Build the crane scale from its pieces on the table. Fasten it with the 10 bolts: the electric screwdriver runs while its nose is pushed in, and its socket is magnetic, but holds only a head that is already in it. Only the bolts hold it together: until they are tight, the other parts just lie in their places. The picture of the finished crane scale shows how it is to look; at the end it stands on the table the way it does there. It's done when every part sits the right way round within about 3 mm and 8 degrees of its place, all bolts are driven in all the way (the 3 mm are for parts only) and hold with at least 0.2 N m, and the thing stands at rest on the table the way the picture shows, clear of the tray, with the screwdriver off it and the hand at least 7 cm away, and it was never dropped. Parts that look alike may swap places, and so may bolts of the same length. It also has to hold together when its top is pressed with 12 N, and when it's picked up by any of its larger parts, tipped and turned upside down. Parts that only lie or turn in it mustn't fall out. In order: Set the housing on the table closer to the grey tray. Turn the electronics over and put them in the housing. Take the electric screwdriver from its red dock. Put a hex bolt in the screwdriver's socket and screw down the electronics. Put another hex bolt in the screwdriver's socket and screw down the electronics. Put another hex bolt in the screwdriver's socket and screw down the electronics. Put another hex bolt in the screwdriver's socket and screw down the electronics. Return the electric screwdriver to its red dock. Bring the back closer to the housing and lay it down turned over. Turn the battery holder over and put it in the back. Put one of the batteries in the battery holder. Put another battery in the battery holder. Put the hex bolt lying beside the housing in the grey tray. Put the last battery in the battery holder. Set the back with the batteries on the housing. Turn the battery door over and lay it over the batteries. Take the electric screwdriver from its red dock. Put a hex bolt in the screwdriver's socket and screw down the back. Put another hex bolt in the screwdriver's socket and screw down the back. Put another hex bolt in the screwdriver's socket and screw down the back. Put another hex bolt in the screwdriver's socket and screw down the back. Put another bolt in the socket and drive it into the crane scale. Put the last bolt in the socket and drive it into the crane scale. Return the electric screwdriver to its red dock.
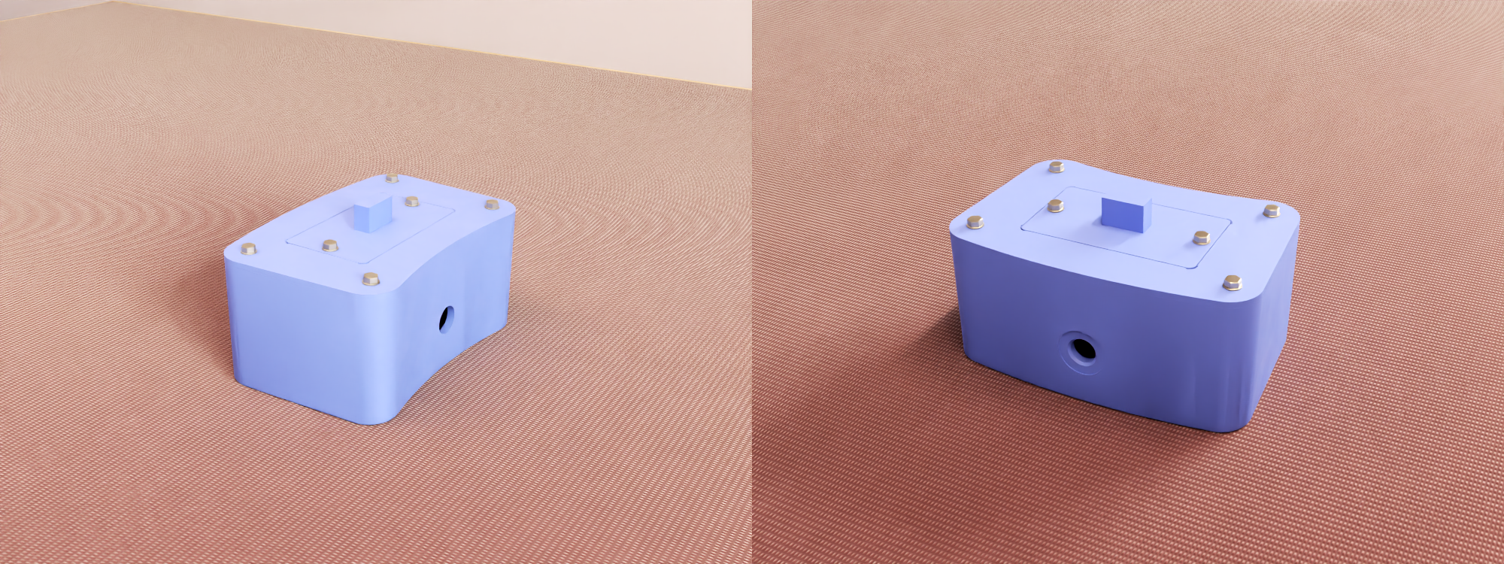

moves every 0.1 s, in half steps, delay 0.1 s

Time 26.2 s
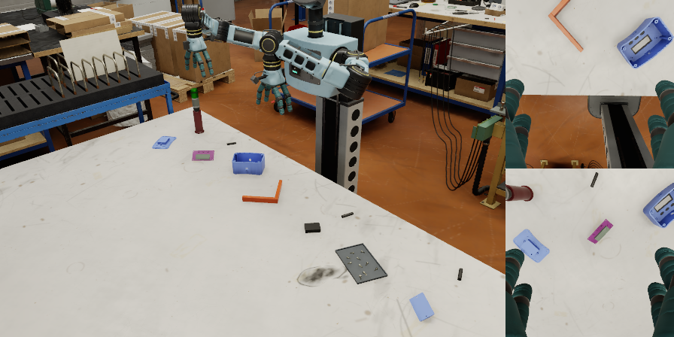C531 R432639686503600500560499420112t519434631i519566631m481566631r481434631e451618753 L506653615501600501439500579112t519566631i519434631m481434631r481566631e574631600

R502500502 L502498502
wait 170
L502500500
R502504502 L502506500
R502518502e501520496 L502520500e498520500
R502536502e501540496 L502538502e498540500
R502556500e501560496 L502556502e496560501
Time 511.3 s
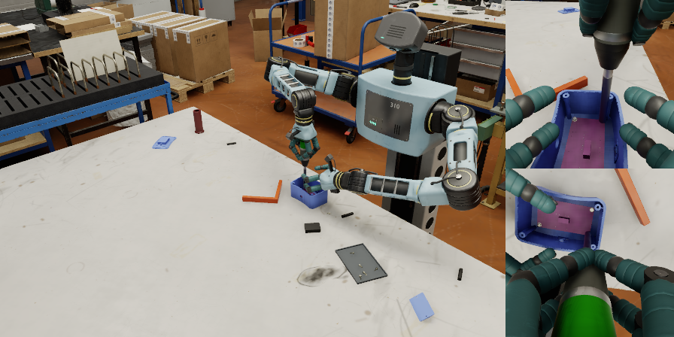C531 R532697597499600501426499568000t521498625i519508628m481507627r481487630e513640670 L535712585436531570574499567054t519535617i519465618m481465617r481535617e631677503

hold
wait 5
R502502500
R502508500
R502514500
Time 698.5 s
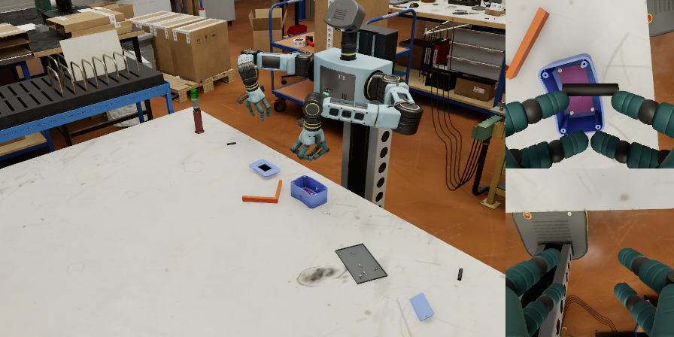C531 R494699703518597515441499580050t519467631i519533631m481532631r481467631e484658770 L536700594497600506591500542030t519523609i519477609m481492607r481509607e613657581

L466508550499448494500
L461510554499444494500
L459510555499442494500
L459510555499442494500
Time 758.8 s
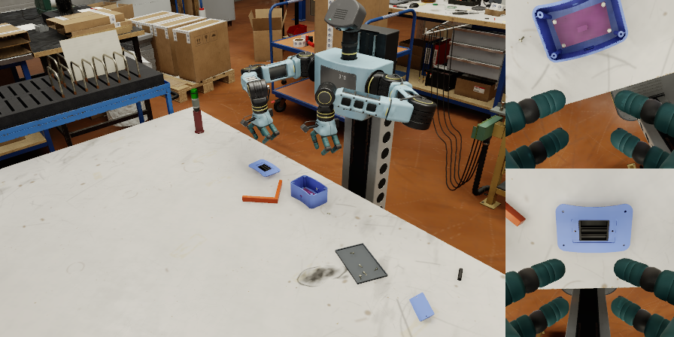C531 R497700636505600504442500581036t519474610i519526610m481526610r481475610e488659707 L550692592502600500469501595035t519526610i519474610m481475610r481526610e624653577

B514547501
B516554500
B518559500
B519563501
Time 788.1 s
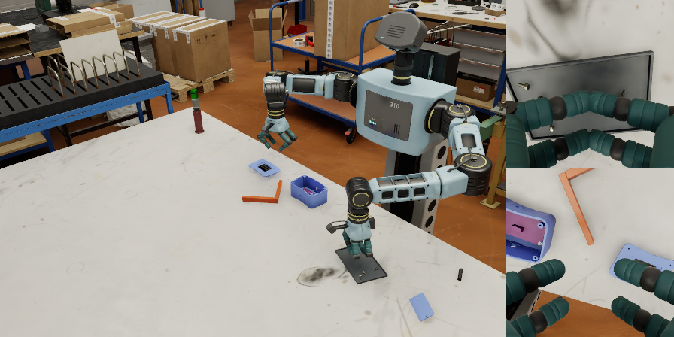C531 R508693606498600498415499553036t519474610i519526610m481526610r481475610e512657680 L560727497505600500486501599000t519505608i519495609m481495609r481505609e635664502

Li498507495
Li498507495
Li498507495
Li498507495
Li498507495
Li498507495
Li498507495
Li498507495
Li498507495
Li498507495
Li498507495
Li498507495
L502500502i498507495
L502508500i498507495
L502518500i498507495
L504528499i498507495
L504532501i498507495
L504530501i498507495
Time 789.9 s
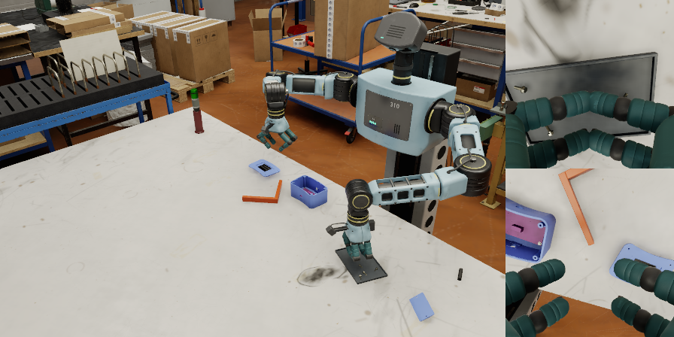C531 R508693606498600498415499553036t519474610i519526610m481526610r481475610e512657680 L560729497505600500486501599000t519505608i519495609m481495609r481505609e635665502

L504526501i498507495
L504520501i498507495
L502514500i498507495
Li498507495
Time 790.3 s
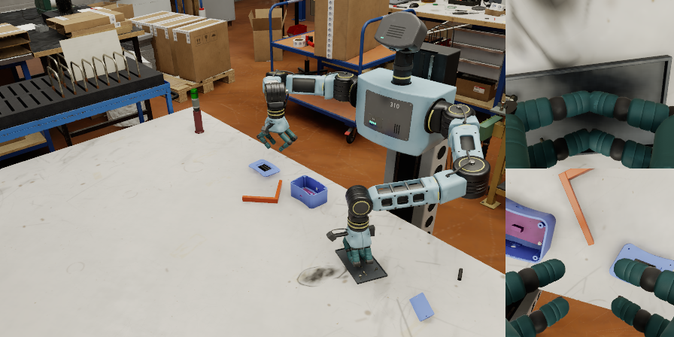C531 R508693606498600498415499553036t519474610i519526610m481526610r481475610e512657680 L561734497505600500486501599000t519505608i519495609m481495609r481505609e635667502

Li498507495
Li498507495
Li498507495
Li498507495
Li498507495
Li498507495
Lt500496497i499504497m500505496r500495496
Lt500499500i500501500m500501500r500499500
Lt500502500i500498500m500498500r500502500
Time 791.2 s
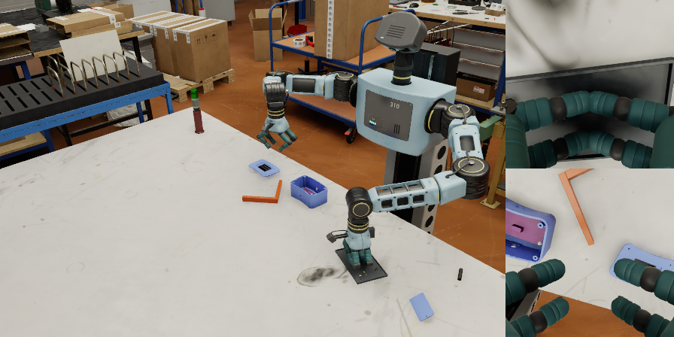C531 R508693606498600498415499553036t519474610i519526610m481526610r481475610e512657680 L560735497505600500486501599000t519505609i519495609m481494609r481505609e634667502

Lt500504500i500496500m500496500r500504500
Lt500507500i500493500m500494499r500506499
hold
Lm500497500
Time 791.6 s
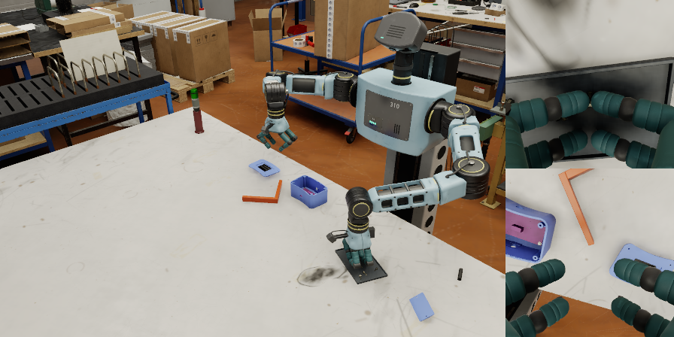C531 R508693606498600498415499553036t519474610i519526610m481526610r481475610e512657680 L560735497505600500486501599003t519510609i519491609m481490609r481510609e634667502

Li500498500r500502500
Lt500501500
hold
L502496502
L504488501
L504476501t500505500i500494500m500494500r500505500
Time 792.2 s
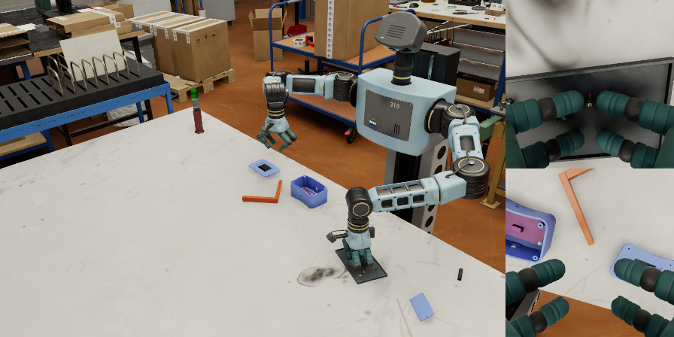C531 R508693606498600498415499553036t519474610i519526610m481526610r481475610e512657680 L561735497505600500486501599009t519513609i519488609m481488609r481513609e634667502

L502460500
L500444500t500510500i500490500m500490500r500510500
L500430500t500512503i500488503m500488503r500512503
L500434500
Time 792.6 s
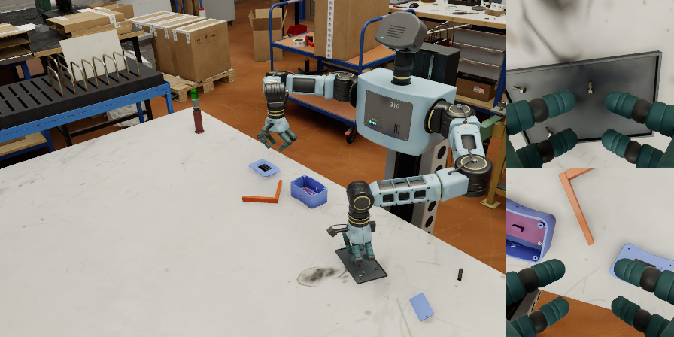C531 R508693606498600498415499553036t519474610i519526610m481526610r481475610e512657680 L561728497505600500486501599024t519520609i519480609m481480609r481520609e635665502

L500454502
L500476502t500502501
hold
hold
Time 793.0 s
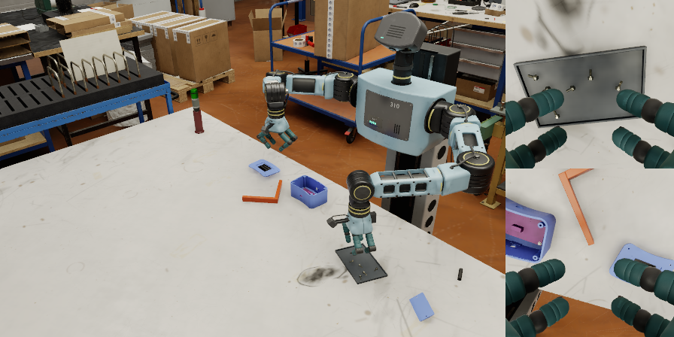C531 R508693606498600498415499553036t519474610i519526610m481526610r481475610e512657680 L560721497505600500486501599039t519528612i519473612m481473612r481527612e635662502

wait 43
L502492500
L502474500
L502448500e500474498
L506416501
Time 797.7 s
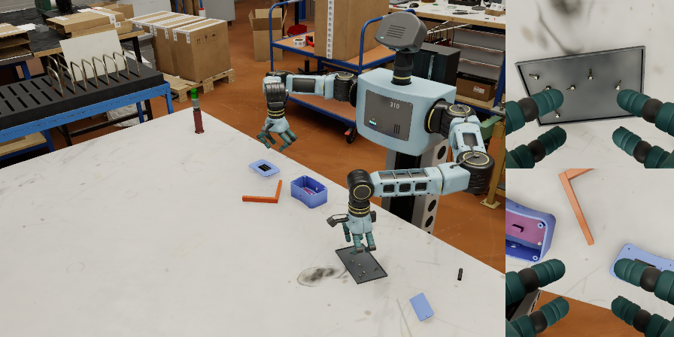C531 R508693606498600498415499553036t519474610i519526610m481526610r481475610e512657680 L560720497505600500486501599039t519528612i519472612m481472612r481527612e635662502

L506396501
L504398501
L502418500
L500450500
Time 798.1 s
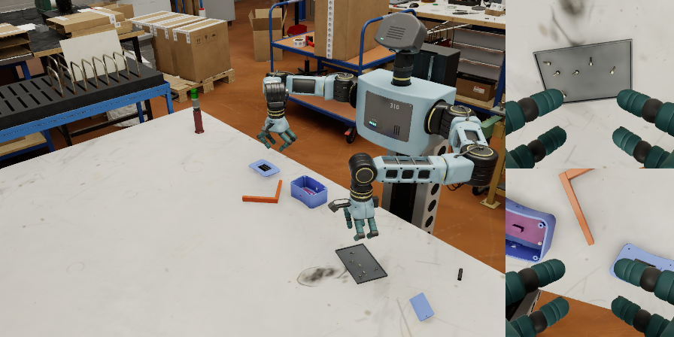C531 R508693606498600498415500553036t519474610i519526610m481526610r481475610e512657680 L561706497504600500486501599039t519528612i519472612m481472612r481527612e636656502

hold
L502490500
hold
hold
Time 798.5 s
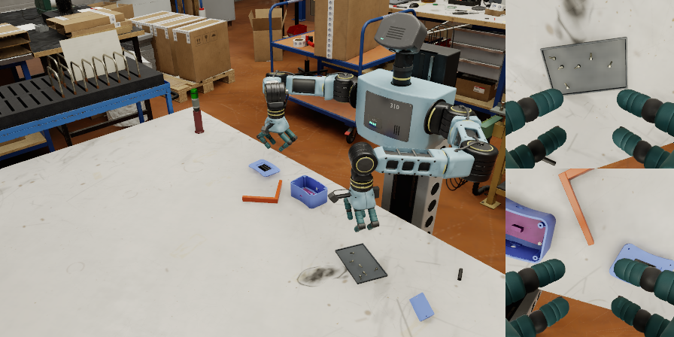C531 R508693606498600498415500553036t519474610i519526610m481526610r481475610e512657680 L561700497505600500486501599039t519528612i519472612m481472612r481527612e635654502

hold
hold
B498504500
B493513500
B487524500
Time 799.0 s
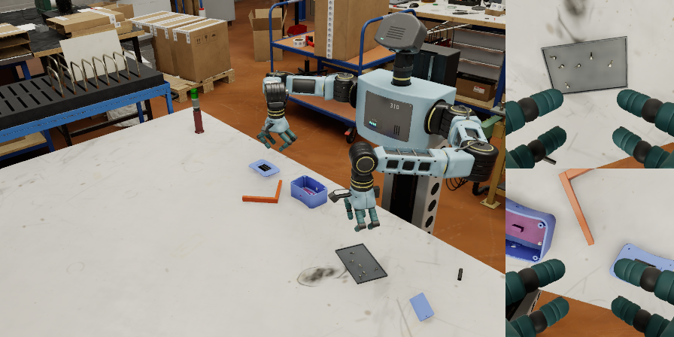C531 R508693606498600498415500553036t519474610i519526610m481526610r481475610e513657680 L561700497505600500486501599039t519528612i519472612m481472612r481527612e636654502

L509498498502500502500 B481535500
B476545500
B473551500
B471555501
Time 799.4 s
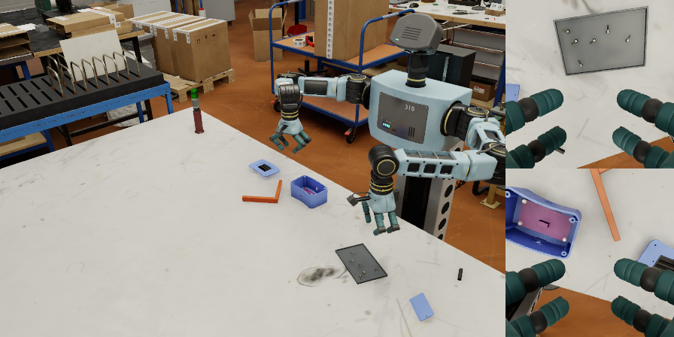C531 R523693600498600498415500553036t519474610i519526610m481526610r481475610e527657673 L575699491505600500486500599039t519528612i519472612m481472612r481527612e651654495

B470556501
B470555500
B473551500
B476545500
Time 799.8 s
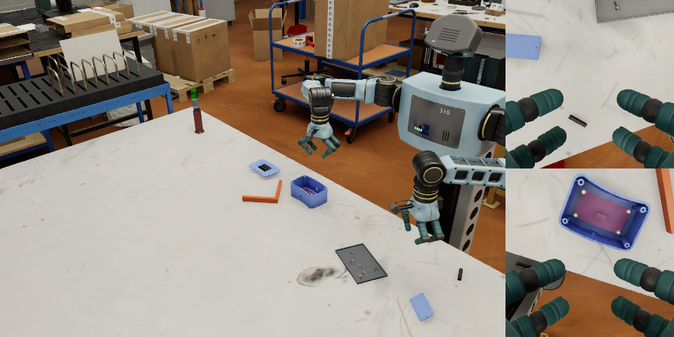C531 R548693589498600498415499553036t519474610i519526610m481526610r481475610e551657662 L600699480504600501486500599039t519528612i519472612m481472612r481527612e675654485

B481537500
B486526500
B493514500
hold
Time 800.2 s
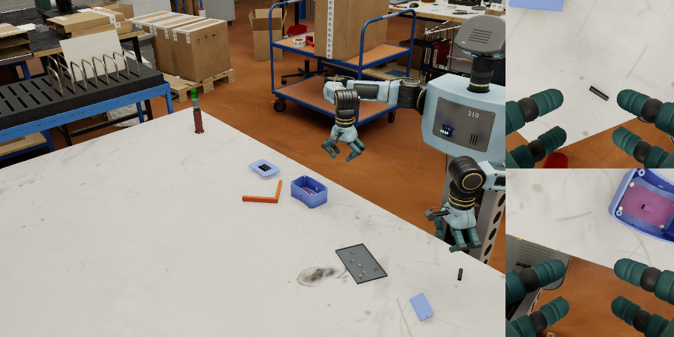C531 R565693581498600499415499553036t519474610i519526610m481526610r481475610e568657655 L617700472504600501486500599039t519528612i519472612m481472612r481527612e691654477

hold
hold
hold
hold
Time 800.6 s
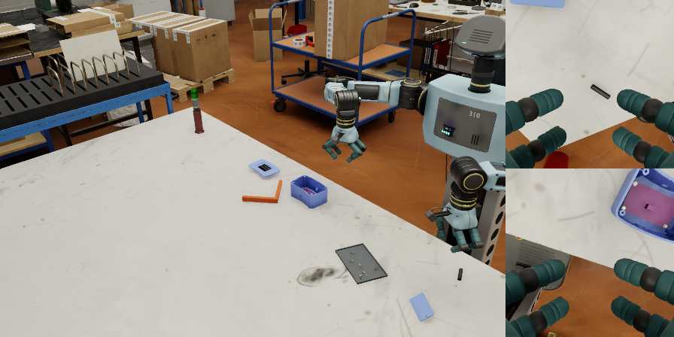C531 R565693581499600498415500553036t519474610i519526610m481526610r481475610e569657654 L617700472505600501486500599039t519528612i519472612m481472612r481527612e692654477

hold
hold
hold
hold
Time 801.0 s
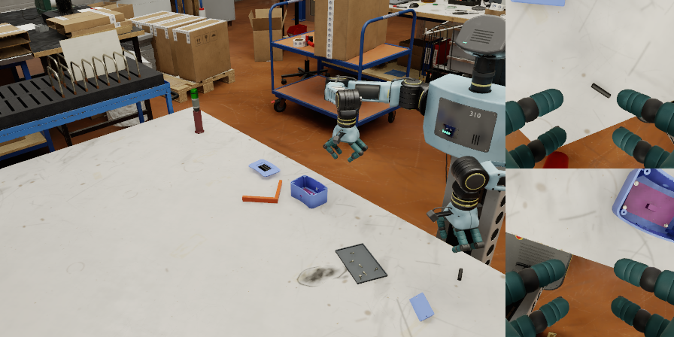C531 R565693581498600498415499553036t519474610i519526610m481526610r481475610e569657654 L618699472504600501486500599039t519528612i519472612m481472612r481527612e692654477

hold
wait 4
L507506503501504504500
L521518506502516511500
L539534512502530519500
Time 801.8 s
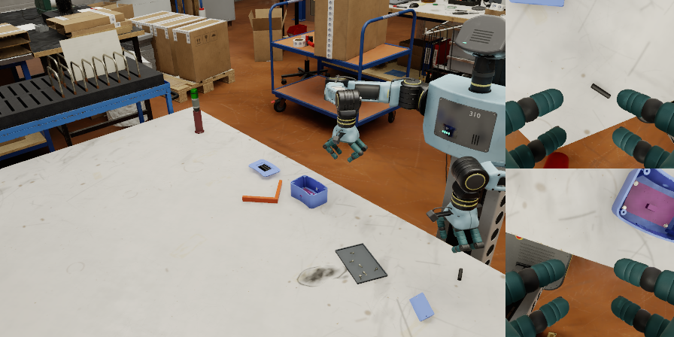C531 R565693581498600498415500553036t519474610i519526610m481526610r481475610e569657654 L618700472503600501487500599039t519528612i519472612m481472612r481527612e693654476

L560552518504546529500
L573566522505558538500
L580574528508566542500
L576570529508564542500
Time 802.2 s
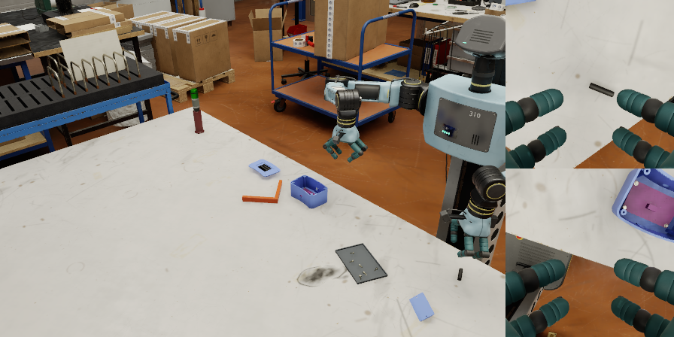C531 R565693581498600498415500553036t519474610i519526610m481526610r481475610e569657654 L626709474488599504512498599039t519528612i519472612m481472612r481527612e707658475

L564562525507554536500
L548546517505540525500
L529528510503524515500
hold
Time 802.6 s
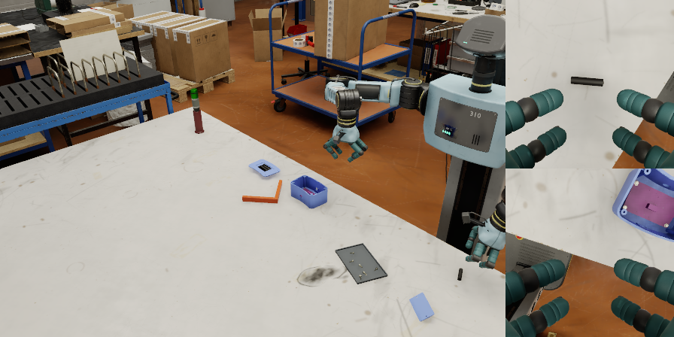C531 R565693581498600498415500553036t519474610i519526610m481526610r481475610e569657654 L636718478472595513541500591039t519528612i519472612m481472612r481527612e727662477

hold
hold
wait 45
L500500502498500498500
L494516499492502486500
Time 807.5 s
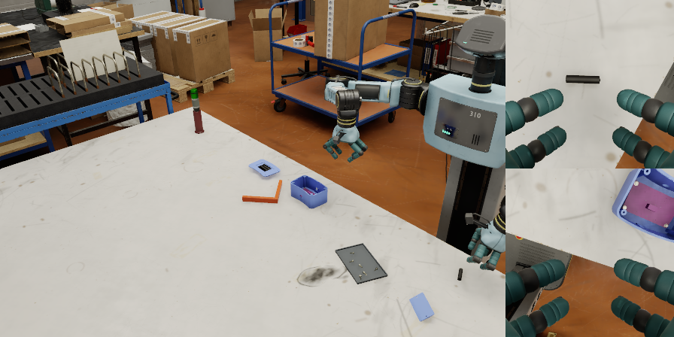C531 R565693581498600498415499553036t519474610i519526610m481526610r481475610e569657654 L637719478471595514543500590039t519528612i519472612m481472612r481527612e730662478

L486534497485504471500
L485550495481504464500
L485558495481504464500
L491558496485502475500
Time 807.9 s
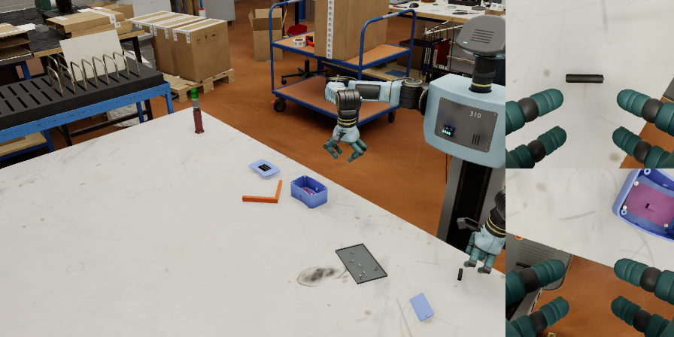C531 R565693581498600498415499553036t519474610i519526610m481526610r481475610e569657654 L636722478480597511545500590039t519528612i519472612m481472612r481527612e722664476

L498552500
L502536500
L504520501
L502508500500500500500
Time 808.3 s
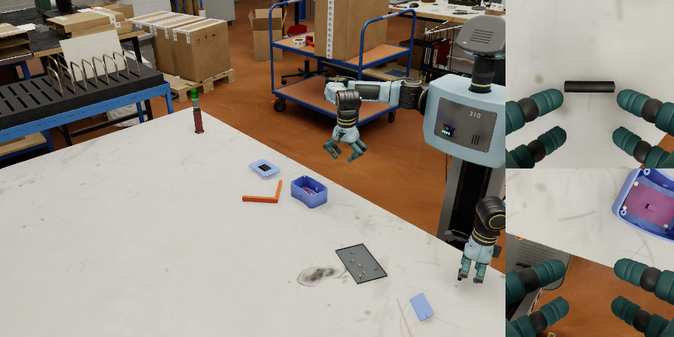C531 R565693581498600498415499553036t519474610i519526610m481526610r481475610e569657654 L634732477494600503546500589039t519528612i519472612m481472612r481527612e715666475

hold
hold
L500498502
hold
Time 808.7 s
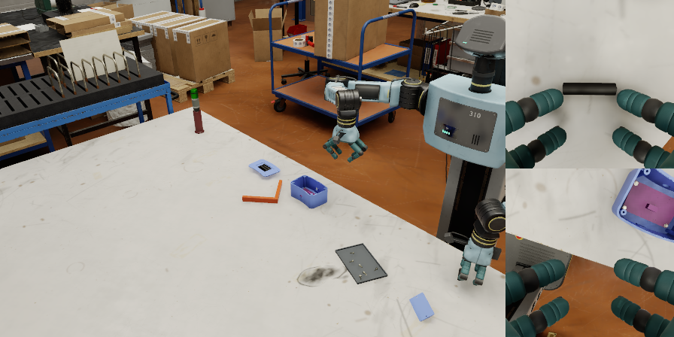C531 R565693581498600498415499553036t519474610i519526610m481526610r481475610e569657654 L634733477494600503546500589039t519528612i519472612m481472612r481527612e714667475

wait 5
L502502502
L500504502
L500506502
L500506502
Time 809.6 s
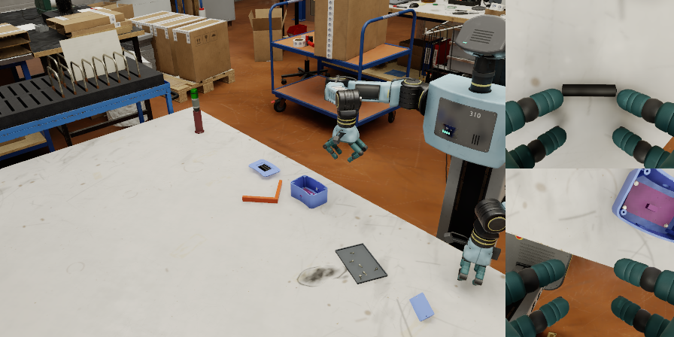C531 R565693581498600498415499553036t519474610i519526610m481526610r481475610e569657654 L634734477494600503546500589039t519528612i519472612m481472612r481527612e714667475

L500506502
L500506502
L502508502
L502508500
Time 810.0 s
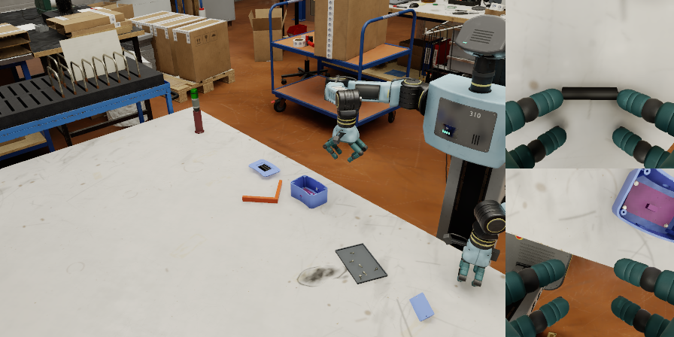C531 R565693581498600498415499553036t519474610i519526610m481526610r481475610e569657654 L634735477494600503546500589040t519528612i519472612m481472612r481527612e714667475

L502498500
Lm500499501r500501501
hold
hold
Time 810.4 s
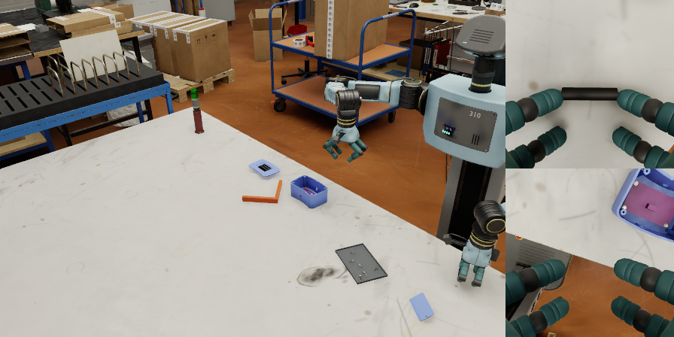C531 R565693581498600498415499553036t519474610i519526610m481526610r481475610e569657654 L634735477494600503546500589040t519528612i519472612m481473612r481528612e714667475

Lr500501501
L502500502
hold
Lt500497497i500503497m500503497r500497497
Lt500491497i500509497m500509497r500491497
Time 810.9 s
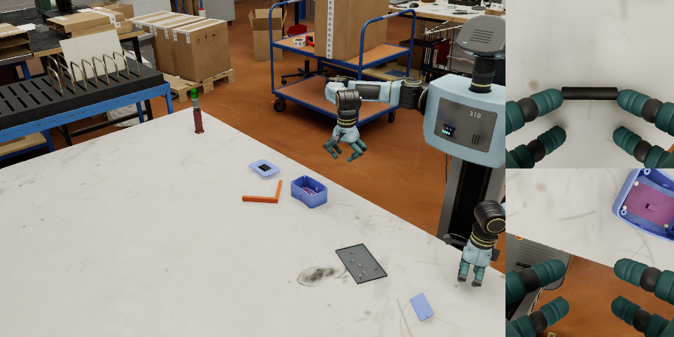C531 R565693581498600498415499553036t519474610i519526610m481526610r481475610e569657654 L634735477494600503546500589040t519528612i519472612m481472612r481528612e714667475

Lt500490497i500509497m500509497
Lt500502501i500498501m500509499r500491499
Lm500506499r500494499
Lm500505500r500494500
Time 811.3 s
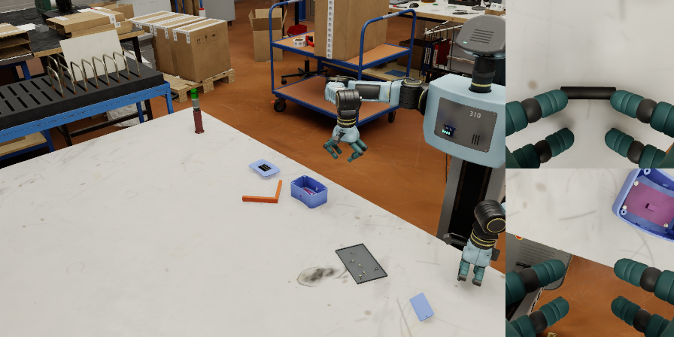C531 R565693581498600498415499553036t519474610i519526610m481526610r481475610e569657654 L634735477494600503546500589031t519523610i519476610m481480610r481520610e714667475

Lt500501499i500500499m500501499r500499499
Lt500497498i500505498m500502498r500498498
Lt500496498i500506497m500503497r500497497
hold
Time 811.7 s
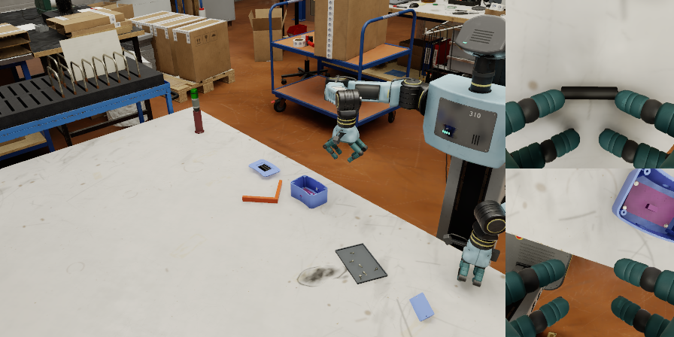C531 R565693581498600498415499553036t519474610i519526610m481526610r481475610e569657654 L634735477494600503546500589035t519526610i519474610m481484609r481515609e714667475

Lt500497499i500504498m500504499r500496499
Lt500497499i500504498m500504500r500496500
Lt500497498
Li500505498
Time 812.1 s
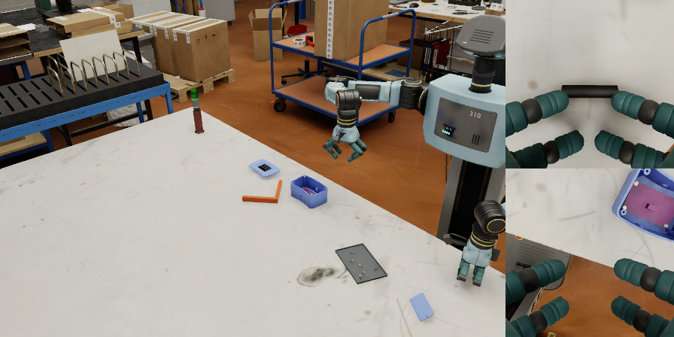C531 R565693581498600498415499553036t519474610i519526610m481526610r481475610e569657654 L634735477494600503546500589030t519523609i519477609m481488607r481512607e714667475

Lt500497499m500502500r500498500
L502496502
L502492502
L502486502
L502484500
